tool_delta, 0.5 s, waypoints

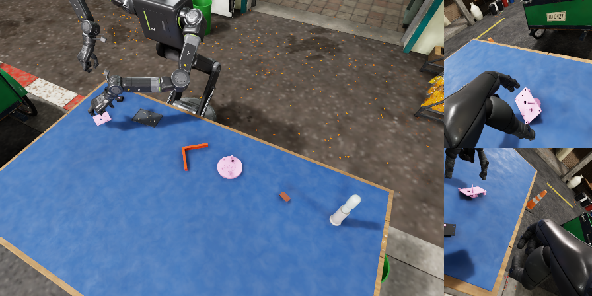R -744 921 1223, 0 100 0, -51 0 -86, 5, tips 18 32 106, 18 62 108, 6 43 74, -10 40 66, -21 39 59. L -643 983 972, -18 95 26, 88 4 47, 85, tips 15 2 126, 23 -98 126, 6 -98 126, -10 -40 65, -21 -39 58. Base. Camera 1065, -1 81 59, 100 1 0

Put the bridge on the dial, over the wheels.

R500500500500500500501t500500500i500500500m500500499r500500500l500500500 L473481519504516484505t500504499i500499500m500499500r500500500l500500500 B500500500
